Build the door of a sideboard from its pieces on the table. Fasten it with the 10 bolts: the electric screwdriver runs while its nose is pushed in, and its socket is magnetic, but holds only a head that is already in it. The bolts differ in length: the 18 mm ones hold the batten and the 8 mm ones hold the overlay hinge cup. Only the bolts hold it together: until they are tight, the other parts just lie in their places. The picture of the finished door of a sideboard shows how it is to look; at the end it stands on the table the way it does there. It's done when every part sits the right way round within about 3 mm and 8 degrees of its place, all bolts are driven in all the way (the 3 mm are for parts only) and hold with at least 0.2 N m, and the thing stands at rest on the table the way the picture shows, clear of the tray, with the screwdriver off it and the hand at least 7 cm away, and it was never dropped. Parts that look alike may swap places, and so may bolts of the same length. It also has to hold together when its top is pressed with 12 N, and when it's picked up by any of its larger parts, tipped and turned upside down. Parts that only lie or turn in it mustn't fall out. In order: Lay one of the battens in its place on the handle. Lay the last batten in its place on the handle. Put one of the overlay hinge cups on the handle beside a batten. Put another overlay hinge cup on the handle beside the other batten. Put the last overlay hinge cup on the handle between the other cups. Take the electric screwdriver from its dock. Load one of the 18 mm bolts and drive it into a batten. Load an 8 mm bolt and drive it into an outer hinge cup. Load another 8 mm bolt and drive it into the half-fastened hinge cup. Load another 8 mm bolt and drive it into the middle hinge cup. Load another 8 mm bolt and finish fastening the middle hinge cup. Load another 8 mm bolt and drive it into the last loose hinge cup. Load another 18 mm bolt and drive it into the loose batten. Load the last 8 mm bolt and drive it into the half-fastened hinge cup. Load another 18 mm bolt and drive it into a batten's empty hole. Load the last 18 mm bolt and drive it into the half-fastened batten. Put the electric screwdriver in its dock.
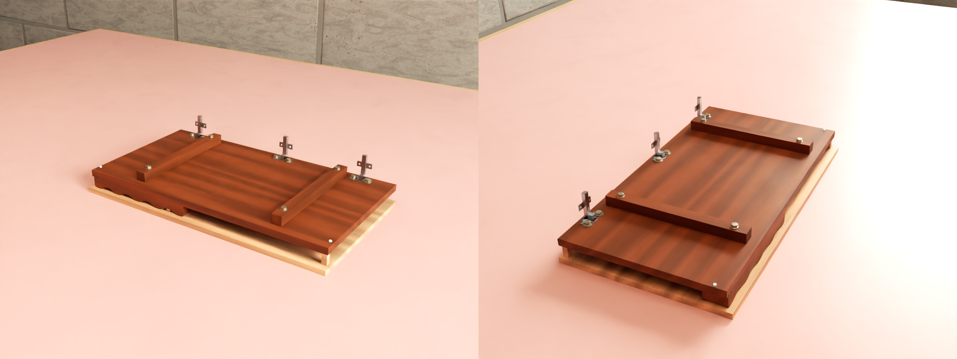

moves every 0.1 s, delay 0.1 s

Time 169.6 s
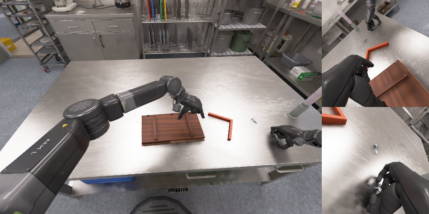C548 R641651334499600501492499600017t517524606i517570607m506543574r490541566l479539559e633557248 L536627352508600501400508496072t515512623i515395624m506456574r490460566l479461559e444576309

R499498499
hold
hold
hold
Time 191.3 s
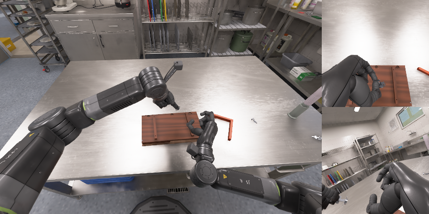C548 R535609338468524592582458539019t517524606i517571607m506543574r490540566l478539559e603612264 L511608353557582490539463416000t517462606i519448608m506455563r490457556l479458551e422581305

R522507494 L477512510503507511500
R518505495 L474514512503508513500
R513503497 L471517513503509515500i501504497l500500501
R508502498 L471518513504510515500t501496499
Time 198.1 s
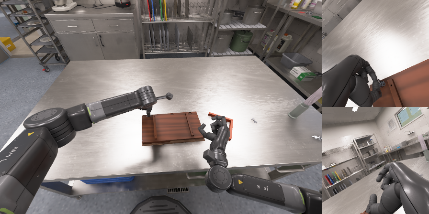C548 R545612335469524592582458539019t517524606i517571607m506543574r490540566l478539559e613604258 L478639368497600491526492404000t518462606i519448608m506455563r490457556l478458551e419580304

L497500502497500499500
L498500502
hold
L499500500501501500500
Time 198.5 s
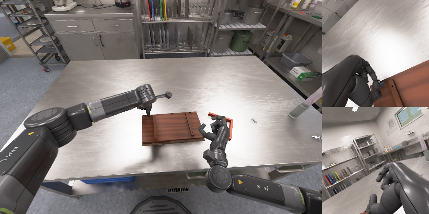C548 R545612335469524592582458539019t517524606i517571607m506543574r490540566l478539559e613604258 L478639369497599488527489404000t518462606i519448608m506455563r490457556l478458551e419580304

L499500500502501500500
L499500499505500501500
L499500498507500501500
L499500497508500501500
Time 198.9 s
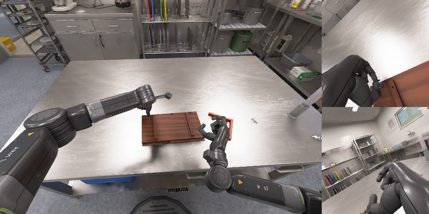C548 R545612335469524592582458539019t517524606i517571607m506543574r490540566l478539559e613604258 L478639369497600491526492404000t518462606i519448608m506455563r490457556l478458551e419581304

L499500497508500500500
L500500497508501500500
L500501497507504500500
L500501498504507500500
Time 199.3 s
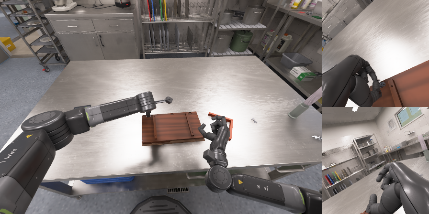C548 R545612335469524592582458539019t517524606i517571607m506543574r490540566l478539559e613604258 L478640369496600502525503403000t518462606i519448608m506455563r490457556l478458551e417582303

L500501499502509500500
L500501499500510500500
L500501499500508500500
L499501499500502500500
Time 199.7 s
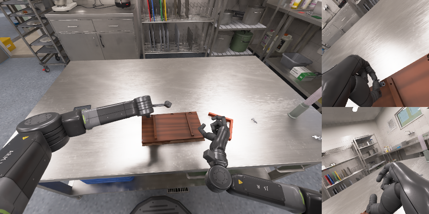C548 R545612335469524592582458539019t517524606i517571607m506543574r490540566l478539559e613604258 L478640369496600506515507401000t518462606i519448608m506455563r490457556l478458551e414583302

L499500499500496500500
hold
hold
hold
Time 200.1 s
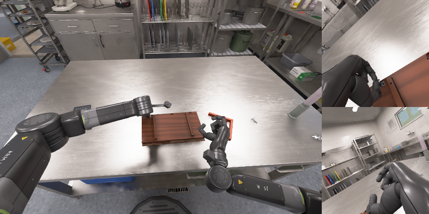C548 R545612335469524592582458539019t517524606i517571607m506543574r490540566l478539559e613604258 L478640369496600506515507401000t518462606i519448608m506455563r490457556l478458551e414583301

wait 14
Lr500500501
L499500500500501500500t500497499i501503498
L499500500500502500500m500500501
L499500500500503500500r500500501l500501501
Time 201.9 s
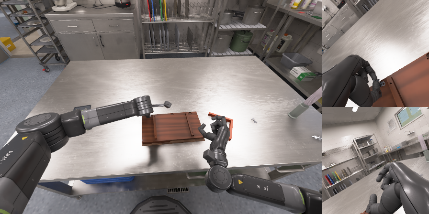C548 R545612335469524592582458539019t517524606i517571607m506543574r490540566l478539559e613604258 L478640369496600506514506401000t518462606i520448607m506455564r490457557l478458552e414583301

L500499500500504500500t500498499m500501502
Li500503499r500501501
Lr500501501l501500501
Lm500500501
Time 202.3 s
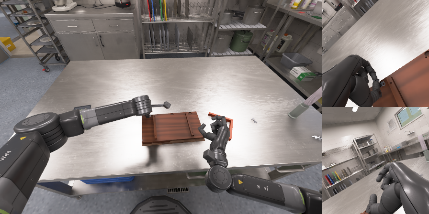C548 R545612335469524592582458539019t517524606i517571607m506543574r490540566l478539559e613604258 L479640369496600506511506401000t518463606i519448608m506456565r490458558l478459553e413582301

Lr500500501
L499500499m500500501
Lt500499499i500501499e501515493
Lt500499500i500501500m500500499
Lt500501500i500499500m500500499r500500499
Lt500502500i500498500
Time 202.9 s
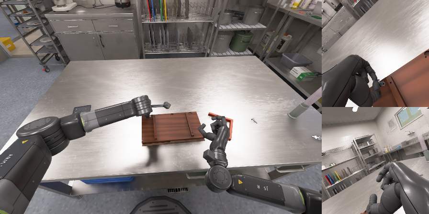C548 R545612335469524592582458539019t517524606i517571607m506543574r490540566l478539559e613604258 L478640369496600506511506401000t518463606i519448608m506456566r490458559l479459553e413586300

Lt500503500i500497500
Lt500504500i499495500m500500501r500500501
Lt500506501i499492500m500500505r500500502l500502502
Lt500503500m500500506l500502503
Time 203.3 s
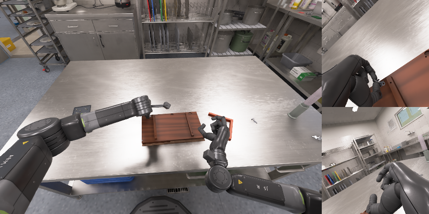C548 R545612335469524592582458539019t517524606i517571607m506543574r490540566l479539559e613604258 L478640369496600506511506401002t518466606i519444608m506456566r490458559l479459553e413586300

Lm500500506r500501505l500501505
Lt500499500m500500504r500501505l500500504
Lm500500503r500501505l500500503
hold
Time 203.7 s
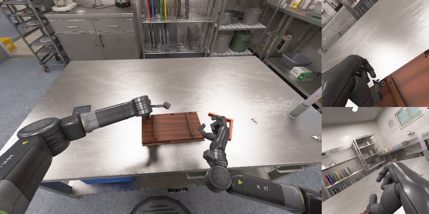C548 R545612335469524592582458539019t517524606i517571607m506543574r490540566l479539559e613604258 L479640369496600506511506401006t518468606i518438608m506456572r490459563l479461558e413586300

hold
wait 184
L499497500
L499492499
L499484499
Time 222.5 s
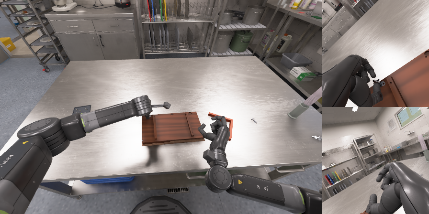C548 R545612335469524592582458539019t517524606i517571607m506543574r490540566l479539559e613604258 L478640369496600506511506401006t518468606i518438608m506456574r490460566l479461559e413586300

L499476499
L501471500500502500500
L505469499500507500500
L509471498499512500500
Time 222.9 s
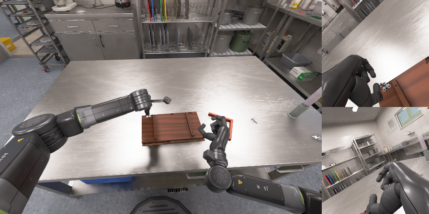C548 R545612335469524592582458539019t517524606i517571607m506543574r490540566l479539559e613604258 L479629369496600506507506400006t518468606i518438608m506456574r490460566l479461559e412582301

L513474497499516500500
L515478497499518500500e498484505
L517480497499520500500
L517481496499520500500
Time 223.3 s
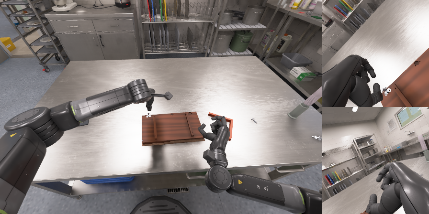C548 R545612336469524592582458539019t517524606i517571607m506543574r490540566l479539559e613604258 L485622368497600506488505401006t518468606i518438608m506456574r490460566l479461559e411578302

L517481496499520500500
L516481496499519500500
L516480496499520500500
L516481496499520500500
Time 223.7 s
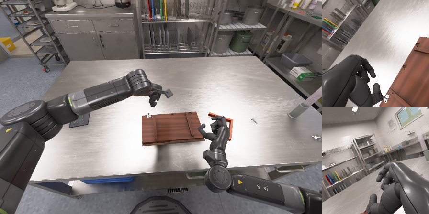C548 R545612336469524592582458539019t517524606i517571607m506543574r490540566l479539559e613604258 L492615366498600505461504408006t518468606i518438608m506456574r490460566l479461559e412573304

L517481496499520500500
L517481496499520499500
L516481497499519499500
L514483496499517500500
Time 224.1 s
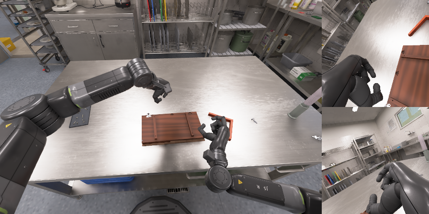C548 R545612335469524592582458539019t517524606i517571607m506543574r490540566l479539559e613604258 L500608365500600503438502422006t518468606i518438608m506456574r490460566l479461559e414569306

L514484496499516500500
L512486497499514499500
L510488498500513499500e508493504
L508490498500510499500
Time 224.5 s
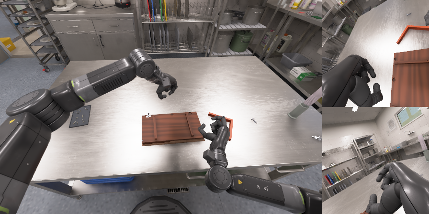C548 R545612336469524592582458539019t517524606i517571607m506543574r490540566l479539559e613604258 L506602364500600502423502436006t518468606i518438608m506456574r490460566l479461559e418567308

L506491498500508500500
L505493498499507500500
L503495498500505500500
L501497498500503500500
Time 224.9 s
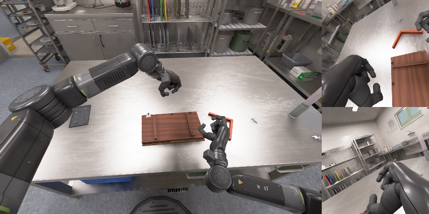C548 R545612335469524592582458539019t517524606i517571607m506543574r490540566l479539559e613604258 L509599363501600502416501446006t518468606i518438608m506456574r490460566l479461559e421564309

hold
L499498499
hold
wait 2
B500499500
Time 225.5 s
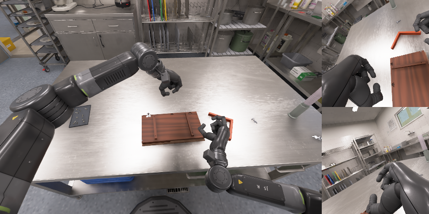C548 R545612335469524592582458539019t517524606i517571607m506543574r490540566l479539559e613604258 L509599363501600502415501447006t518468606i518438608m506456574r490460566l479461559e421564309

B500495500
B499488500
B499480500
B498472500
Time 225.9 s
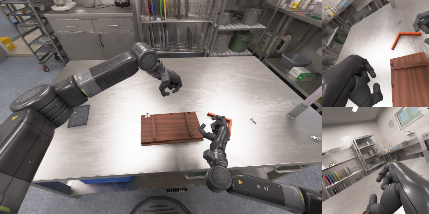C548 R550612331470524592582458538019t517524606i517571607m506543574r490540566l479539559e616604253 L513599359501600502414502448006t518468606i518438608m506456574r490460566l479461559e425564307

B498465500
B497458499
B497453499
B497448500
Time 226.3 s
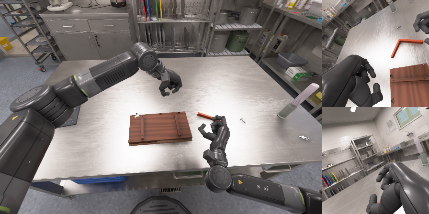C548 R553611331470524592582458538019t517524606i517571607m506543574r490540566l479539559e618604253 L517598359501600502415501448006t518468606i518438608m506456574r490460566l479461559e427564306

B497443500
B497440500
B496438499
B496434499
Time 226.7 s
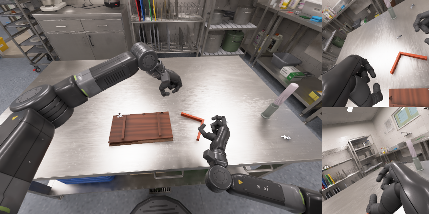C548 R551611332469524592582458538019t517524606i517571607m506543574r490540566l479539559e615603254 L515597359501600502415501448006t518468606i518438608m506456574r490460566l479461559e423563306

B496434499
B496433500
B496433500
B496436500
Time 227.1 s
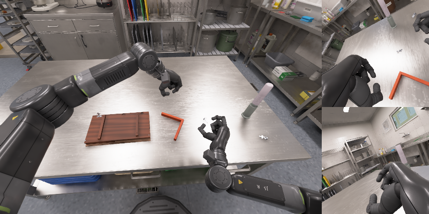C548 R553612333469524592582458538019t517524606i517571607m506543574r490540566l479539559e616604255 L516599361501600502415501448006t518468606i518438608m506456574r490460566l479461559e425564308

B496438499
B496439499
L499499499 B497444500
B497449500
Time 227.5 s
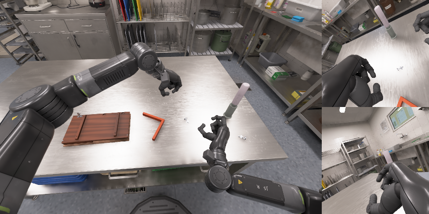C548 R553612334469524592582458539019t517524606i517571607m506543574r490540566l479539559e617604256 L517598361501600502415501447006t518468606i518438608m506456574r490460566l479461559e426564308

B497454500
B498461499
B498467500
B498474500
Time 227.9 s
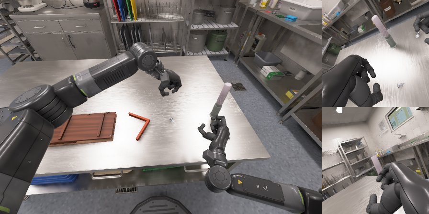C549 R548614330469524592582458539019t517524606i517571607m506543574r490540566l479539559e613606253 L511600357500600502415501447006t518468606i518438608m506456574r490460566l479461559e421566303

B499481500
B500489499
hold
hold
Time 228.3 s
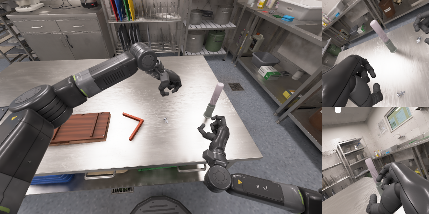C548 R550612332469524592582458539019t517524606i517571607m506543574r490540566l479539559e616604254 L513599359500600502415501447006t518468606i518438608m506456574r490460566l479461559e425564306

hold
hold
hold
hold
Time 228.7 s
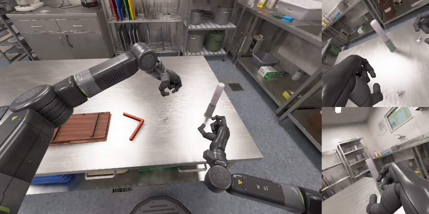C548 R550612332469524592582458539019t517524606i517571607m506543574r490540566l479539559e618604254 L514599359501600502415501447006t518468606i518438608m506456574r490460566l479461559e426564306

hold
hold
hold
hold
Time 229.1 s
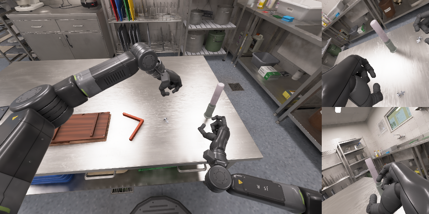C548 R550612332469524592582458539019t517524606i517571607m506543574r490540566l479539559e617604254 L513599359501600502415501447006t518468606i518438608m506456574r490460566l479461559e426564306

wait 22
Lt500501500i500499500
L499503499t499507500i499493500
L499509500501501499500t499508501i499493500
L499518500502502499500t499506500i499494500
L499526500502502499500
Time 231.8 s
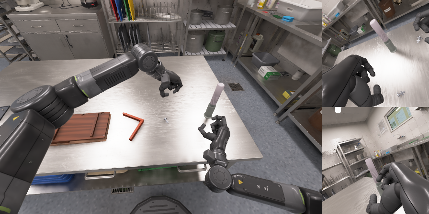C548 R550612332469524592582458539019t517524606i517571607m506543574r490540566l479539559e618604254 L514601359501600502415502448015t517474607i517432608m506456574r490460566l479461559e426566305

L498534501502502499500
L496542502502501498500
L494546501501500499500
L493547499500498500500
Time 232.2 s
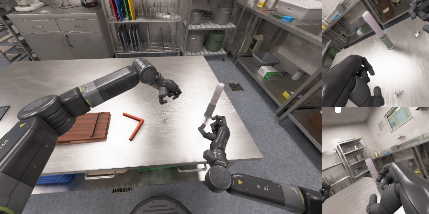C548 R550612332469524592582458539019t517524606i517571607m506543574r490540566l479539559e618604254 L513613360502600504414504450017t517475606i517430608m506456574r490460566l479461559e425573304

L493544498499497501500e499518494
L493539498499497501500
L494533498499498501500
L496530498499499501500
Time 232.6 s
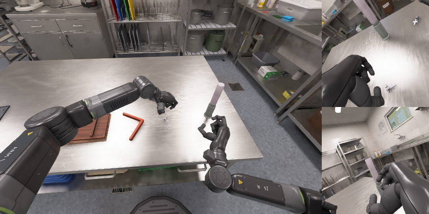C548 R550612332469524592582458539019t517524606i517571607m506543574r490540566l479539559e618604254 L511631360501600503415503447017t517475606i517430608m506456574r490460566l479461559e425581301

L498525498
L499520498
L499514499500499500500
L500509499
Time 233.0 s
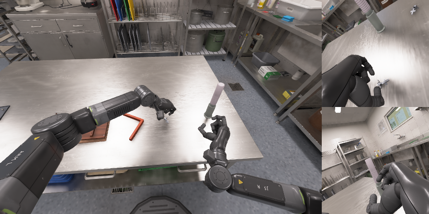C548 R550612332469524592582458539019t517524606i517571607m506543574r490540566l479539559e618604254 L510641359500600502416502446017t517475606i517430608m506456574r490460566l479461559e426586299

L500504499
hold
hold
hold
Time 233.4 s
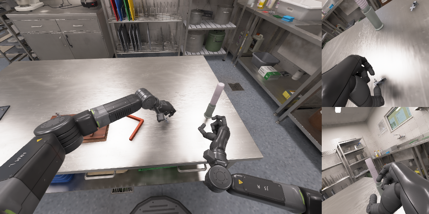C548 R550612332469524592582458539019t517524606i517571607m506543574r490540566l479539559e618604254 L510644359500600502416502446017t517475606i517430608m506456574r490460566l479461559e427587299

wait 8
L499499500
L499501500
L500504501
L501505501
L501505501
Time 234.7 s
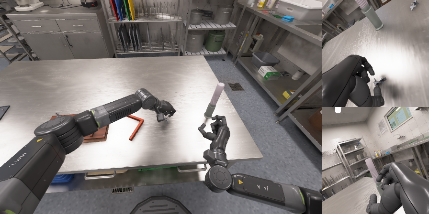C548 R550612332469524592582458539019t517524606i517571607m506543574r490540566l479539559e618604254 L510645360500600502416502446017t517475606i517430608m506456574r490460566l479461559e427587299

L500505500
L499505500
L499505500
L499505500
